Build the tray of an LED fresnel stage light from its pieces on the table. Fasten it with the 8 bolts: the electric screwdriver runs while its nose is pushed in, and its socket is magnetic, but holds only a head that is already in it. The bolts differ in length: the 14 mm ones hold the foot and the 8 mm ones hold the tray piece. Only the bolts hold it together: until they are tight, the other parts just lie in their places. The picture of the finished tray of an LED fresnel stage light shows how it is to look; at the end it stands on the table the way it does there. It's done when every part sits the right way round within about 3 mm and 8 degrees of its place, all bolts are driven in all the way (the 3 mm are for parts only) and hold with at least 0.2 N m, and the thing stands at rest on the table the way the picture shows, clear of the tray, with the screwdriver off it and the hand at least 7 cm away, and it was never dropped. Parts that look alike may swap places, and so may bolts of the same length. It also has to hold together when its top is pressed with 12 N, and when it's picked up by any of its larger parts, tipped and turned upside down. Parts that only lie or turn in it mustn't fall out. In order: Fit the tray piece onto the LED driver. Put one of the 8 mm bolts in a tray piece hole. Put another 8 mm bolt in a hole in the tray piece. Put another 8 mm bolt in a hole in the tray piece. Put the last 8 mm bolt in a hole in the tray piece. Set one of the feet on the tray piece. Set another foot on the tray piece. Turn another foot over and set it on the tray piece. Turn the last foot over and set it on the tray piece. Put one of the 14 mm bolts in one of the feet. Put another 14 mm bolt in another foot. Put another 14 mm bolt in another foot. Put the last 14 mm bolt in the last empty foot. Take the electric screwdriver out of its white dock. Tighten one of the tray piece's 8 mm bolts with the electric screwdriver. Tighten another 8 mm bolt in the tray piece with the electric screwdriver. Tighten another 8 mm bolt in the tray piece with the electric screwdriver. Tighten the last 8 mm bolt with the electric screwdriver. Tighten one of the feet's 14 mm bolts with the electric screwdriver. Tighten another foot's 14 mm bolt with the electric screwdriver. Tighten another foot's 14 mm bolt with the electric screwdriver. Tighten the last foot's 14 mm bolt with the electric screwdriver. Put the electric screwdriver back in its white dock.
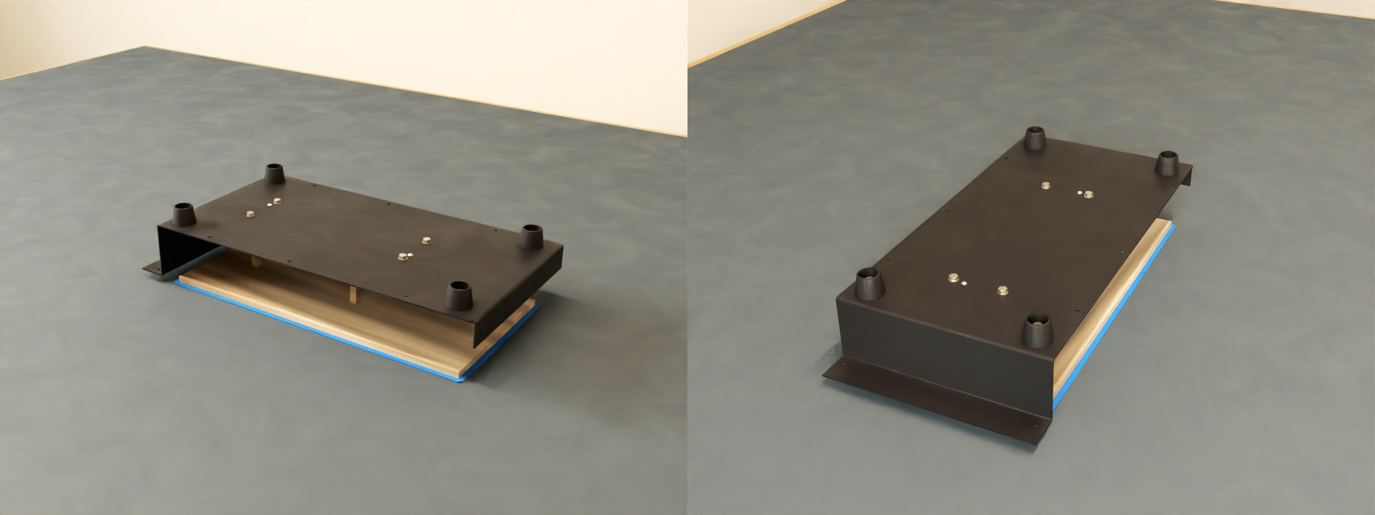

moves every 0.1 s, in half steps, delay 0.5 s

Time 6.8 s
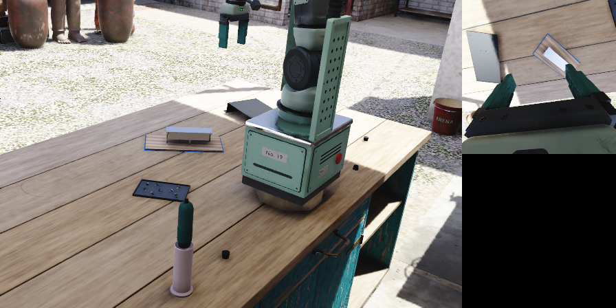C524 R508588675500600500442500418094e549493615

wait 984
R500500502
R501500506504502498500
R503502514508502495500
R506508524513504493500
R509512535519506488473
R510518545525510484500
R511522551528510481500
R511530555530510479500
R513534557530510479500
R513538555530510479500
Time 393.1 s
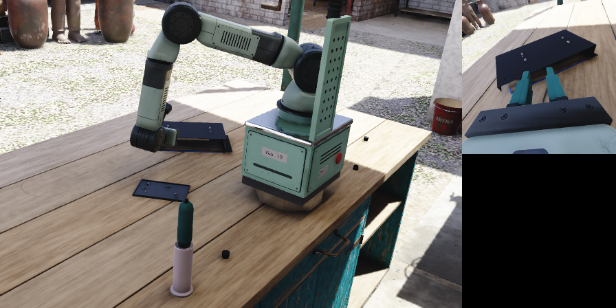C524 R465656637521534592597502477029e473558592

R517508400471516511500
R518508398469514513500
R519510400469514513500
R519508402471514513500
R521508402471516515500
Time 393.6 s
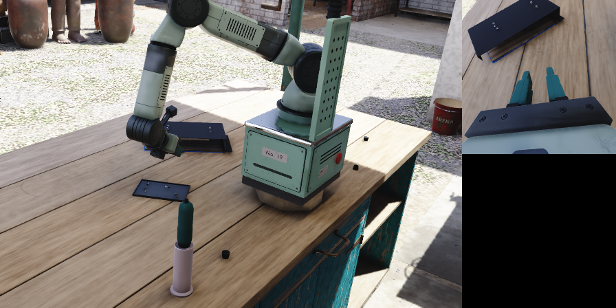C524 R470658609528560575593502464029e476549590

R523508399471516517500
R520510396471514517500e509486487
R516508396471514517500
R514506398472514519500
R515508400474514519500
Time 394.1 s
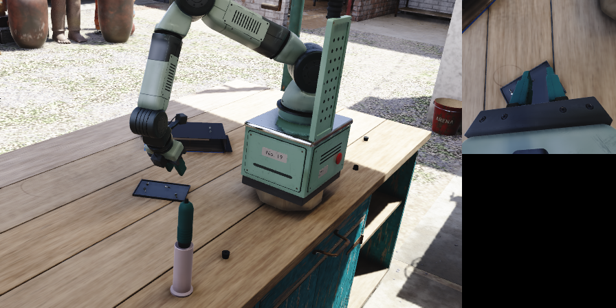C524 R475660582528581552587501451029e479543588

R517510400474514519500
R517510400476514520500
R519510408478514520500
R517516422479512516500
R514522438483508512500
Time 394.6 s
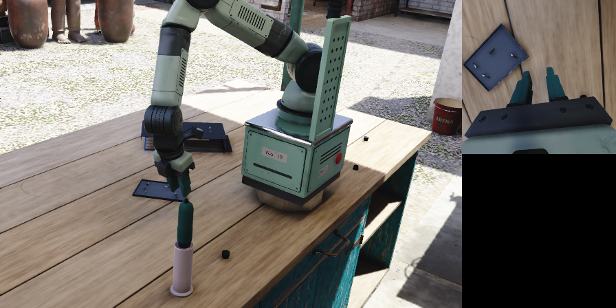C524 R480662554518595525580501440029e482538582

R510526457489506509500
R506526475495502507500
R503522488
R500516496e495514492
R498508500
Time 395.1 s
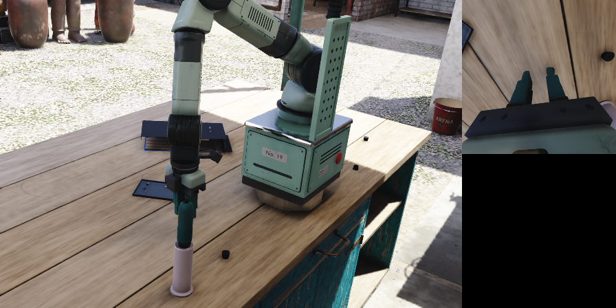C524 R485665531505600505572500431029e488536567

hold
hold
R500500500
hold
hold
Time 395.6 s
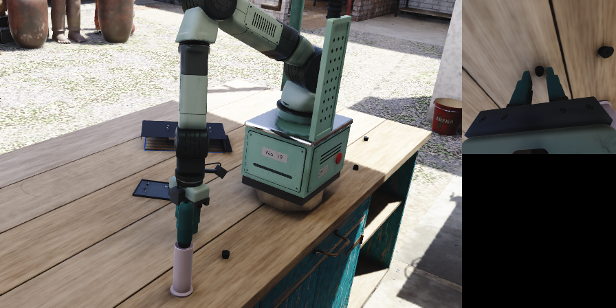C524 R486672524500600500571500429029e490539558

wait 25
R500504500
R500508500
R502512498
R502516500
R502516500
R502512498
R500510498
hold
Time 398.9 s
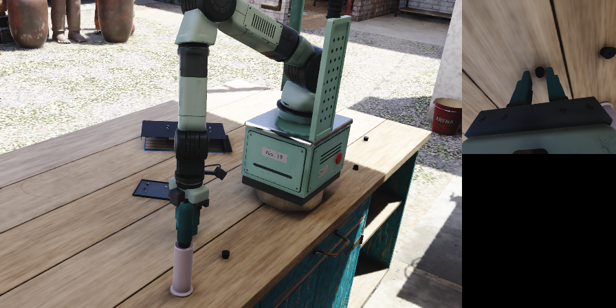C524 R486673525500600500571500429029e490540558

hold
R500500500500502500471
hold
hold
hold
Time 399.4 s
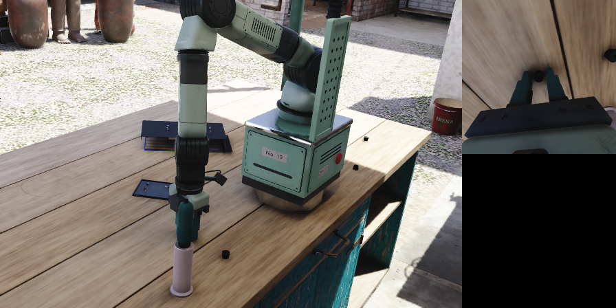C524 R486677524500600500571500429029e490542555

hold
hold
hold
hold
hold
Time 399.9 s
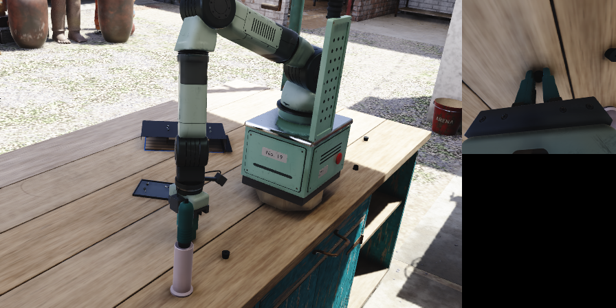C524 R486677524500600500570500429018e490542555

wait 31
R500496500
R502492500
R500484502
R495476507500502500500
R485470513500506500500
R476464524502512500500
R463464538504520500500
R453464553506528499500
R446468563506532497500
R439470574506536497500
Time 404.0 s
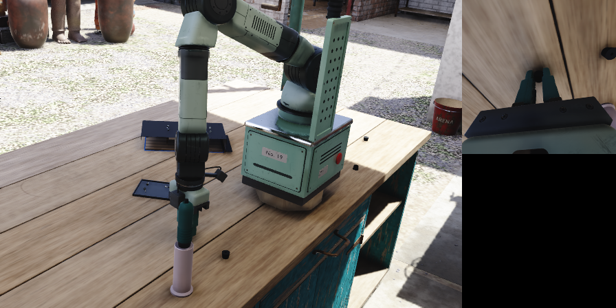C524 R486673525500600500570500428017e490540557

R437474580506538497500
R442478582506536497500e489492571
R442482588504538498500
R446484592502538498500
R451484593502538498500
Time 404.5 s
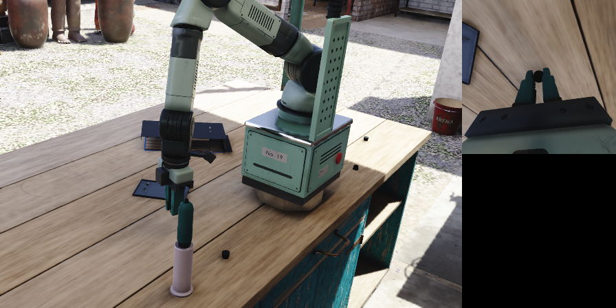C524 R477665534500600503556502417017e488533571

R455484593502536498500
R457484599502536498500
R463486600500536500500
R468488602500536500500
R470490603500534500500e511502571
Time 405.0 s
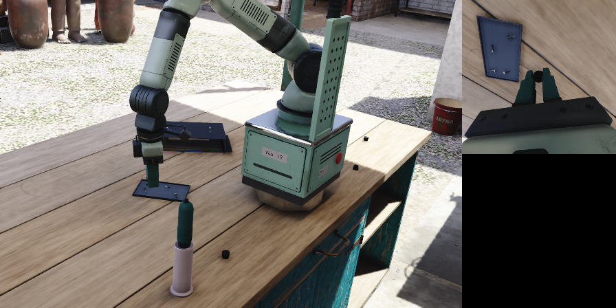C524 R459658560505600506520505402017e485531591

R474492605500532502500
R478492607498532502500
R482494604498532504500
R488496606498532504500
R492498603500530504500
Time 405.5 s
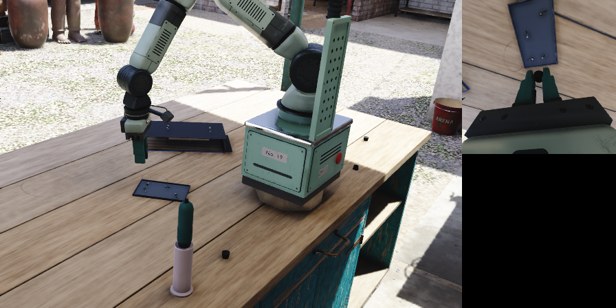C524 R449654586509600504487505401017e486530608

R494500605500528504500
R496502603501526506500
R500506604501526506500
R504508602503524506500
R506512584503520506500
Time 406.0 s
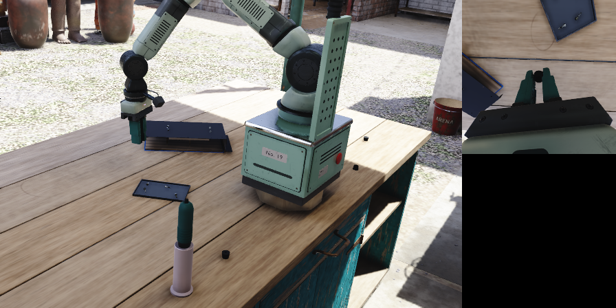C524 R443652614507600500457503410017e490531625

R506518568503516506500
R504524546500512504500
R503526530
R501526512502502500500
R502522504
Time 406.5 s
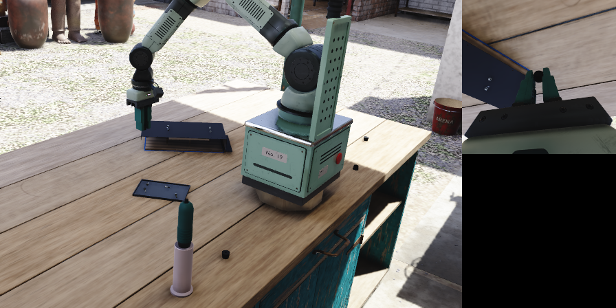C524 R442653642502600500436501423017e495534639

R500514500
R500508498
hold
hold
R500500500
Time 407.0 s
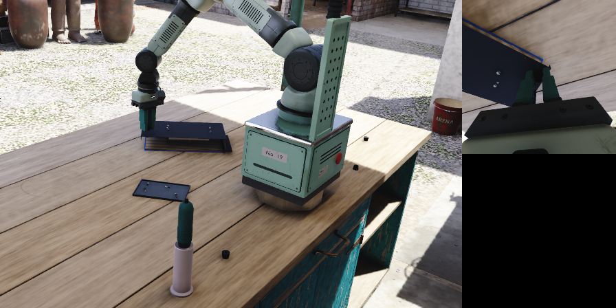C524 R443659654500600501429500430017e496538644

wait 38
R500502500
R500506500
R500506502
R500506502e503506510
R500504502500500500514
R500502500500500500510
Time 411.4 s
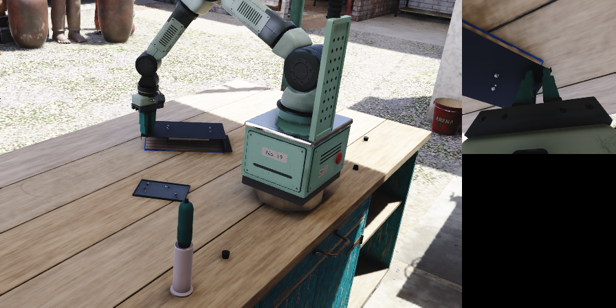C524 R443661654500600501429501430017e495540644

hold
hold
hold
hold
hold
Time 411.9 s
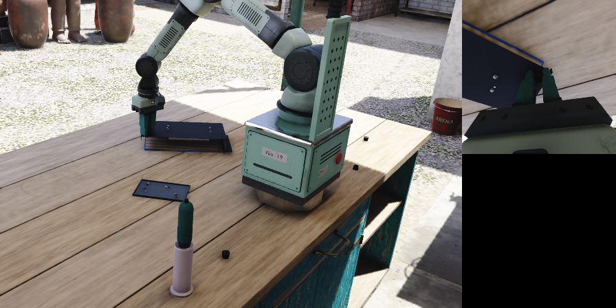C524 R443663654500600501429501430017e495541645

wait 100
R500496500
R500488500
R500478500
R502470502500502500500
R511466509498504500500
R522466518498506500500
R539470532500512500500
R553476547500516500505
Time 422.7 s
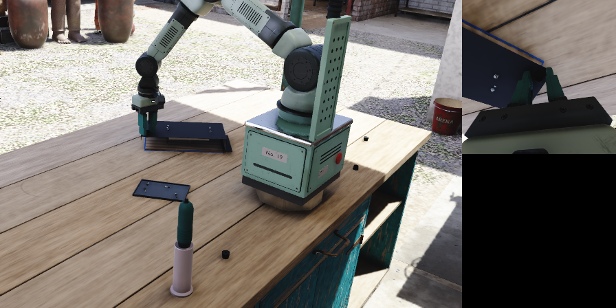C524 R443662654500600501429501430027e495540645

R566482558500520500500
R579484565500524500500
R587484564500526500500
R590484562500526500497
R590486556500526498500
